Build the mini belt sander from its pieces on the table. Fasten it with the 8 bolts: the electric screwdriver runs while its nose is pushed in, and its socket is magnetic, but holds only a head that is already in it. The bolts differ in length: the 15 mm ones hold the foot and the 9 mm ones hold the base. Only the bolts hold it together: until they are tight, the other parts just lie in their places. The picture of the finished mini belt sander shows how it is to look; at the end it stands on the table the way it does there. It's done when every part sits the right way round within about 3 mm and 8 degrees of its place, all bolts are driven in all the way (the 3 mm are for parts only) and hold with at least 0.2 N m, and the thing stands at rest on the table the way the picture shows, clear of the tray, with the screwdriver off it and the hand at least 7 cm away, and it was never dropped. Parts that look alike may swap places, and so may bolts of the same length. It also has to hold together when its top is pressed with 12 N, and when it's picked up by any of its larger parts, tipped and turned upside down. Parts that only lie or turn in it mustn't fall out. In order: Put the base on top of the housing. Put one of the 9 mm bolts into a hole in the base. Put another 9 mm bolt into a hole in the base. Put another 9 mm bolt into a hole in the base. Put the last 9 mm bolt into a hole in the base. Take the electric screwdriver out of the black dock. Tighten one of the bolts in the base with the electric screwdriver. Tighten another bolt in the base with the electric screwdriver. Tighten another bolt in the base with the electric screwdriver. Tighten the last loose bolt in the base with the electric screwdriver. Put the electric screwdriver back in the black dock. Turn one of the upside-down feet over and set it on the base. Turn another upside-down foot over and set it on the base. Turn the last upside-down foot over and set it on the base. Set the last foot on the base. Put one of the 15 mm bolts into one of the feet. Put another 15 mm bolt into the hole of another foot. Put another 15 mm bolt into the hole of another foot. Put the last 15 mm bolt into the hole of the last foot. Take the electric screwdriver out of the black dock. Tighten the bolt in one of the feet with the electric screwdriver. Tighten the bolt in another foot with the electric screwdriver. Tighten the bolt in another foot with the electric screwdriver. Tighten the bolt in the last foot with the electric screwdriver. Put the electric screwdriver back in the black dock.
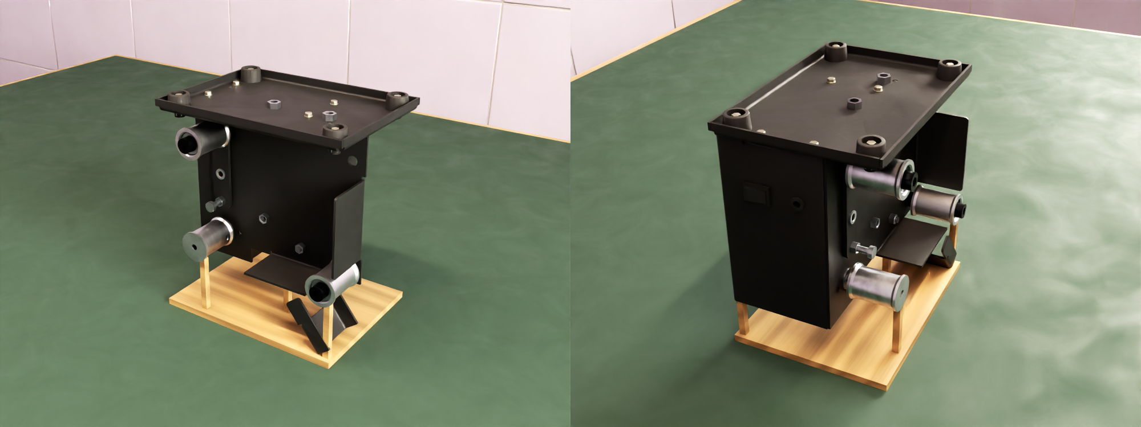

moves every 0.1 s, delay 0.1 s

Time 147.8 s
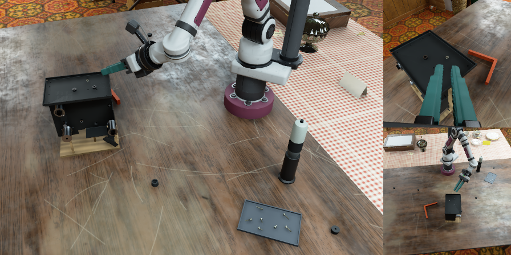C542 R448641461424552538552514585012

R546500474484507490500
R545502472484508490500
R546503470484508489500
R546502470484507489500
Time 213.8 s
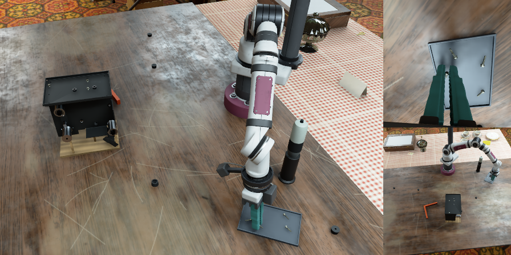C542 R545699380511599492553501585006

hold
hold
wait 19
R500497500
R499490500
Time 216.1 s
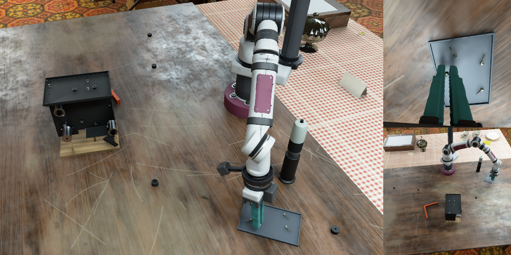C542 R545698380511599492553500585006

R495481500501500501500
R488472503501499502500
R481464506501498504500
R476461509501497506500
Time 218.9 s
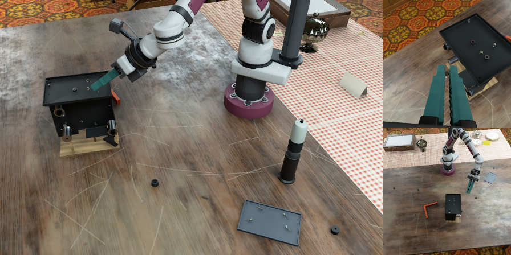C542 R442637438424563515532517593006

R453504520509494513500
R453507520509493512500
R454510520509493511500
R456513518508493509500
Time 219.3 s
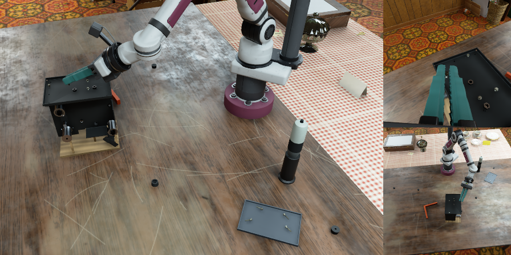C542 R421639447413547515522509597006

R461516516507493508500
R471520513506494506500
R481522509504496504500
R491519505
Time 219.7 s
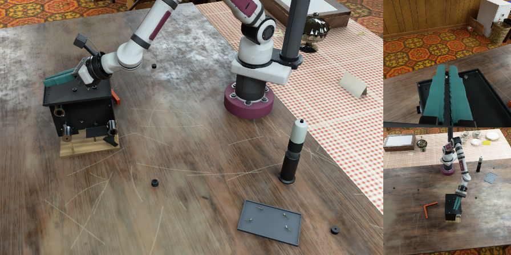C542 R407646454408537512513501599006

R498514501
R500507500
R500503500
hold
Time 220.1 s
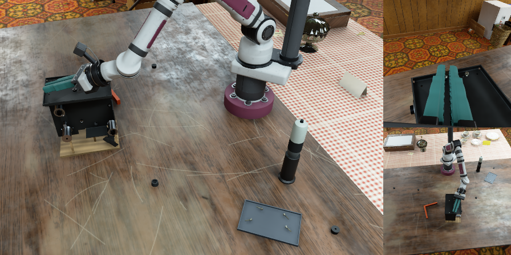C542 R405650454407536511512500599006

hold
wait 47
R500501500
R500502500
R500502500
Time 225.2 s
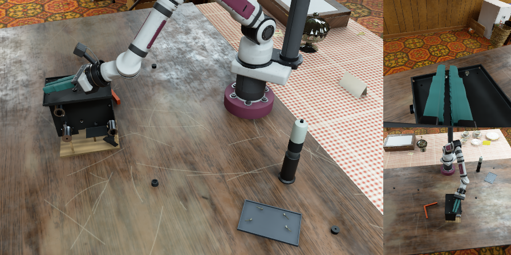C542 R405651455407536511512500599006

R500501499
R500501499
hold
R500502500
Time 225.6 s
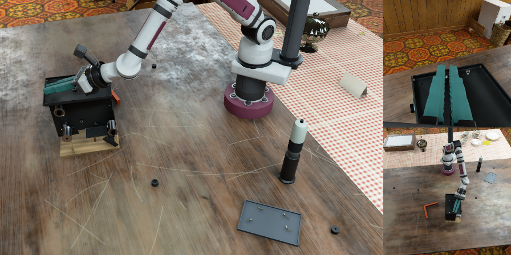C542 R405652454407536511512500599006

R500502500
R500502500
R500502500
hold
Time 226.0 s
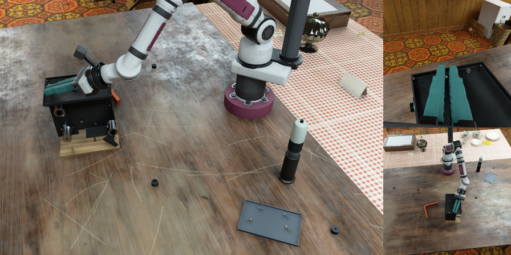C542 R405652454407536511512500599006

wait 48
R500501500
R500501500500500500514
R500500500500500500506
hold
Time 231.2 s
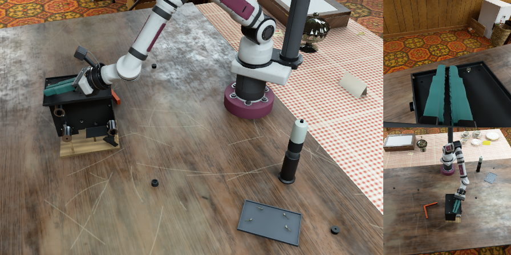C542 R405653454407536511512500599006

hold
hold
hold
R500496500
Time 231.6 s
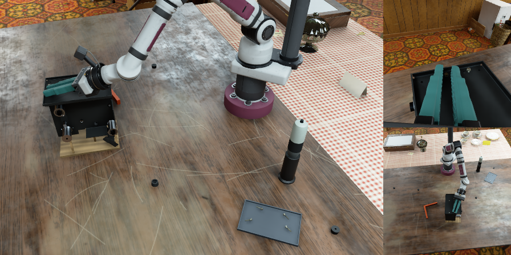C542 R405653454407536511512500599012

R500488501499501500500
R504481507495507500540
R512476515489515499540
R520476521484522499540
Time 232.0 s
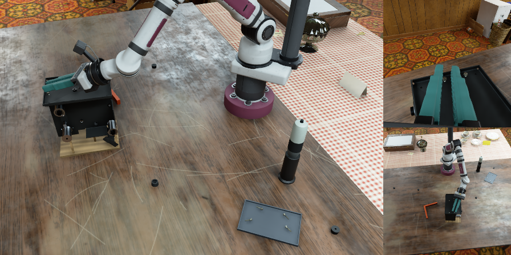C542 R406648456408536514516503599012

R527480523481526498540
R533487523480529497533
R539493520480530495500
R544497518481530495500
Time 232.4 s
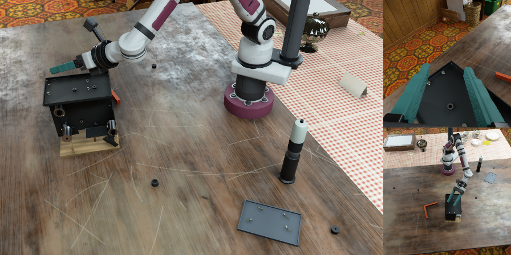C542 R417640465417545534549527583060

R547500516482531494500
R549503514483531494500
R552505509484530493500
R553507505486529492500
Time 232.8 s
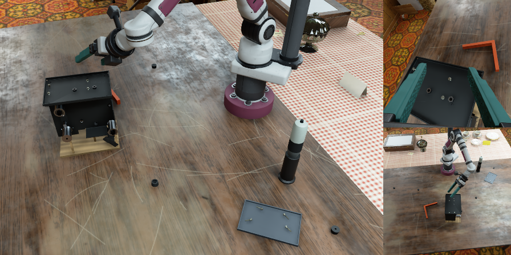C542 R437639471440562551580541545064

R553507500488528492500
R554507496489528492500
R554507493490527491500
R554507489491525490500
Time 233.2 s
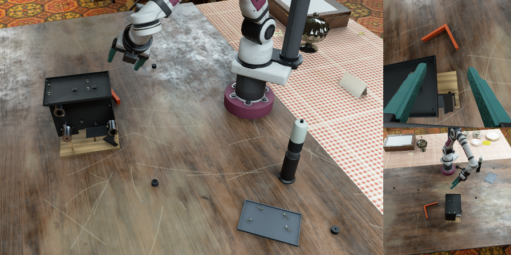C542 R459642471468576556593538502064

R553506486492524490500
R553506485493524490500
R553506484494524490500
R553506483495524489500
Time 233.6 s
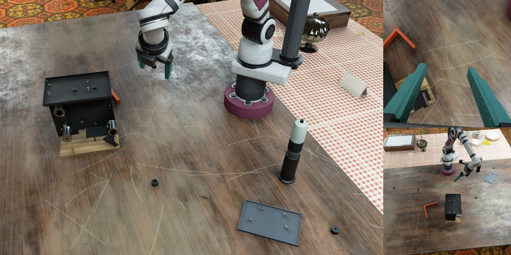C542 R481644465497585552591524465064

R554507482496523489500
R554506481497523488500
R552503479498523487500
R550502478499522486500
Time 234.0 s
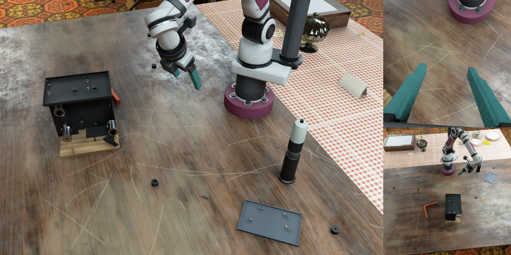C542 R504647457525587543576509436064

R551503477500522486500
R552504476501522485500
R550503474502521484500
R546504472503521483500
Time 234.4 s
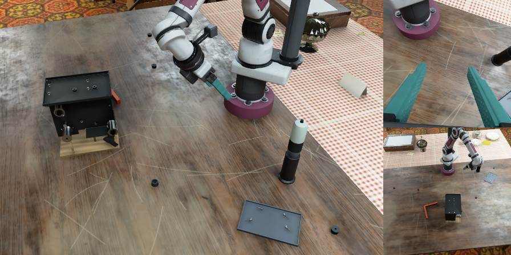C542 R525648448553579531554497416064

R543507469503522483500
R540511468504522483500
R538516468505522484500
R537521468505522486500
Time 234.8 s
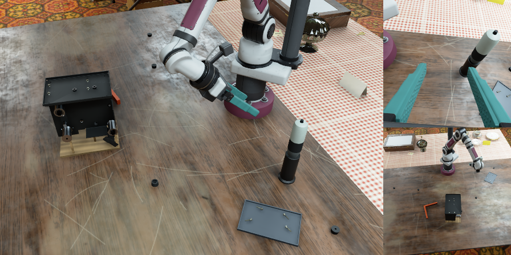C542 R544651435577562515525493403064

R536525470505521489500
R534524475505517492500
R532520483503511496500
R526515491501506499500
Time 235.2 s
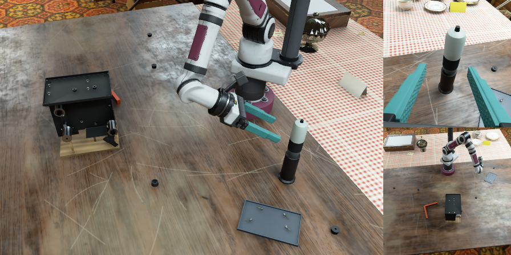C542 R559661422588548497497499400064

R519511497
R511506500
hold
R501501500
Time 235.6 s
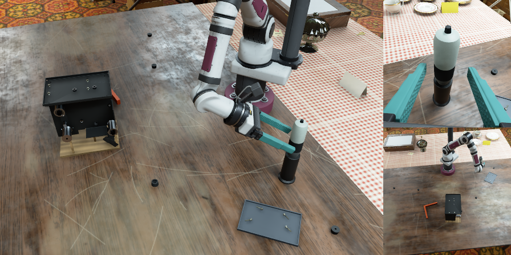C542 R568666420588547493492500400064

hold
R500500500
hold
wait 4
R503502500
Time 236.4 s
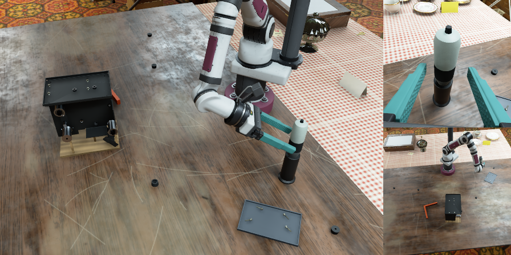C542 R568666420588547493492500400064

R508505500
R512507500
R513508500
R513508499
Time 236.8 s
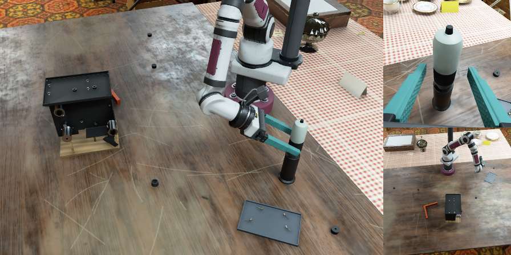C542 R572668420588547493492500400064

R511507499
R510505500
R508504501
R504503501
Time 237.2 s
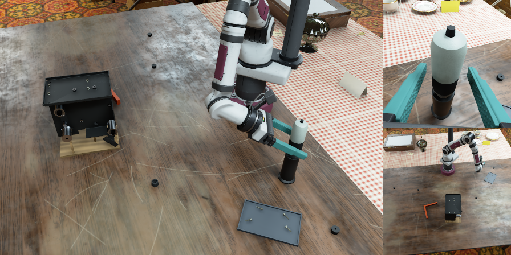C542 R576671420588547493492500400064

hold
hold
R500500500500500499460
R500500500500500499460
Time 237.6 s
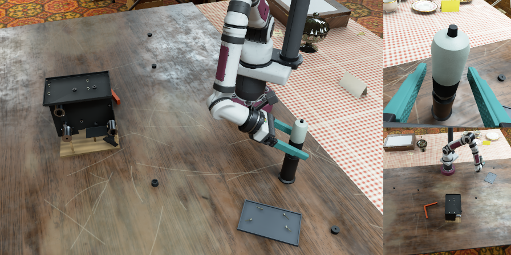C542 R577671420588547493492500400064

R500500500500500500460
R500500500500500500460
R500500499500500500463
hold
hold
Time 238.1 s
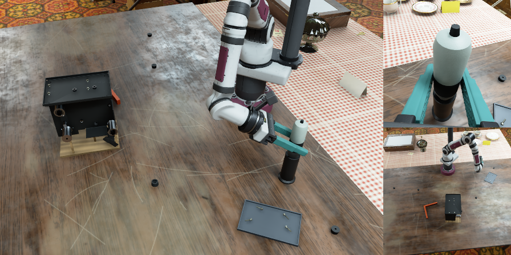C542 R577671420588547493492501400037

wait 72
R500497499
R500489499
R500478500
R500465501
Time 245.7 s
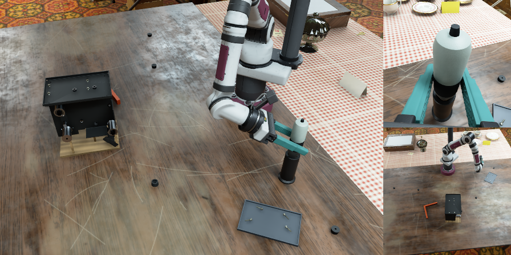C542 R577670420588547493492500400037

R499454501500501500500
R498448500500503500500
R495446499500507499500
R492447498500511498500
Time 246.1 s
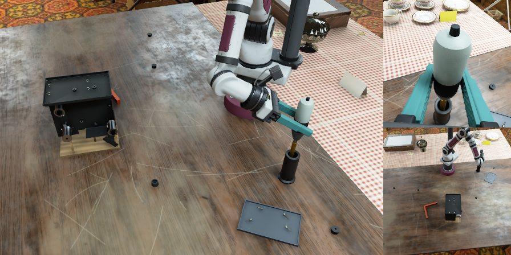C542 R576652420587548491489500401037

R485451498500513498500
R474460499500515499500
R464470500500517499500
R458481501500518499500
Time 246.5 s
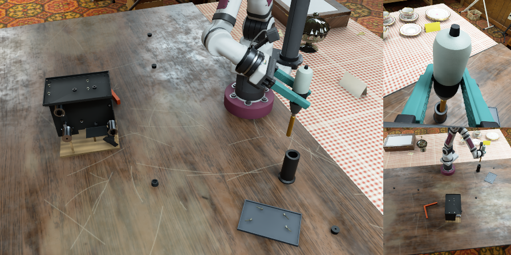C542 R569632420584547474471500404037

R453488503500519500500
R447491507500520500500
R444492510500521500500
R446494512500522501500
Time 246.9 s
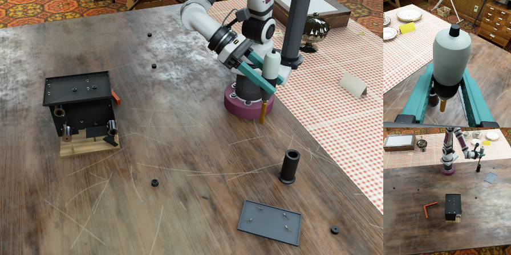C542 R549625422574546451445500416037

R448495513500522501500
R448495513501522500500
R447495514501523500500
R448495515500524501500
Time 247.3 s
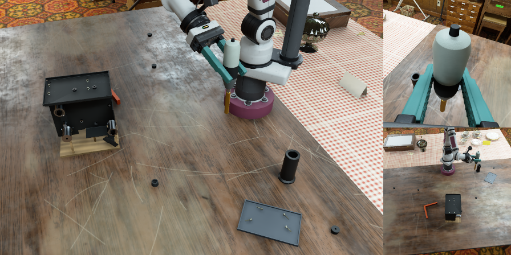C542 R527623428555546430421500438037

R448495515500524501500
R447495515500524500500
R447494515500524500500
R447495515501524501500
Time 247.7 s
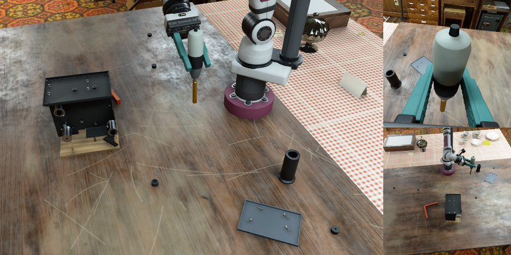C542 R505620435528546416405500468037

R447496515501524501500
R448497516500523501500
R448496516500523501500
R447495516500523500500
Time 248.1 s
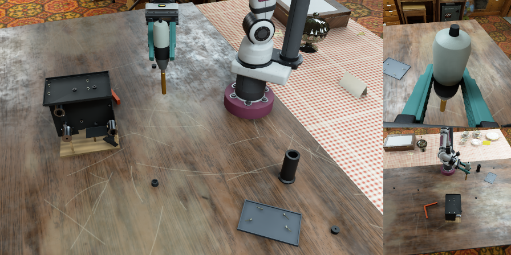C542 R483619441499547412400500501037

R447494515500522500500
R447493515500521501500
R447493515500521501500
R446494514500520501500
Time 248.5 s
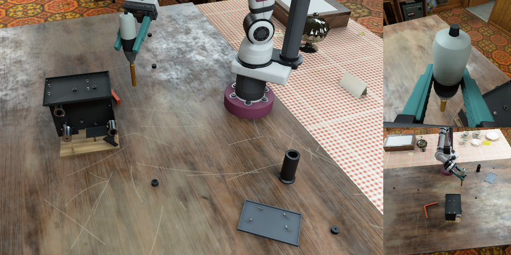C542 R461617448473547416405500531037

R447495512500518501500
R450497511500516501500
R455500509500514501500
R466507507500511501500
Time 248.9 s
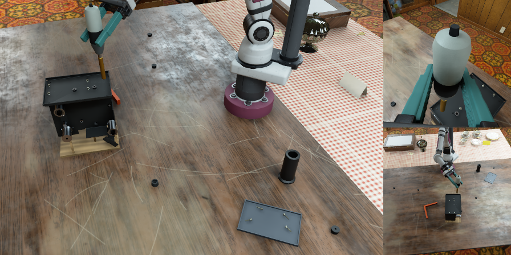C542 R439615453453547426416500554037

R477512505500508501500
R488514503500505501500
R496512501
R499507501
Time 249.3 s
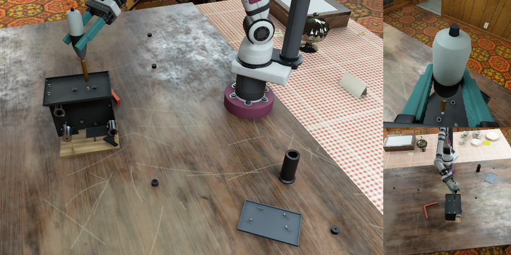C542 R428619455444546431422499563037

hold
R500500500
hold
hold
hold
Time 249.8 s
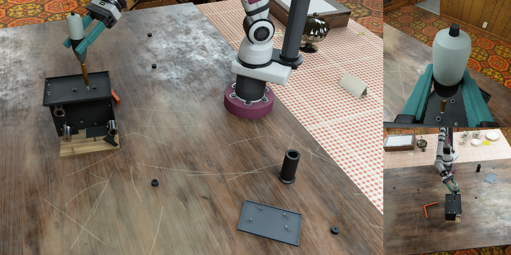C542 R428621455443546432423499563037

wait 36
R500501501
R500502501
R501503501
R501504501
R501504500
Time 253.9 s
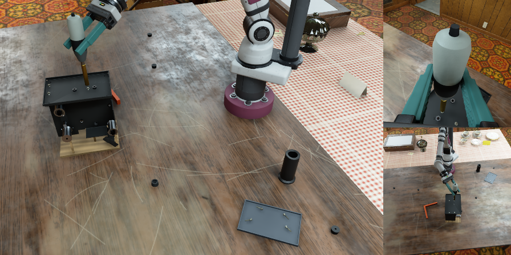C542 R428622455443546432423499563037

R500504500
R500503500
R500502501
R500501501
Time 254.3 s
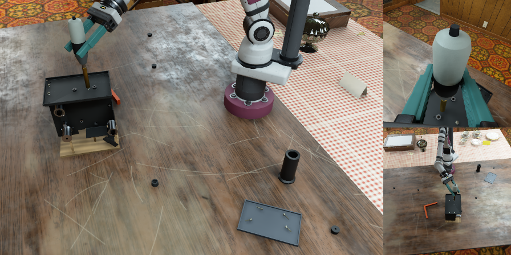C542 R428624455443546432423499563037

R500501500
R500502500
hold
R499503500
hold
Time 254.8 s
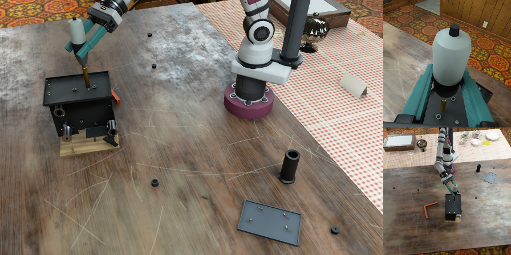C542 R428624456443546432423499563037

R499503500
hold
R500503500
R499504500
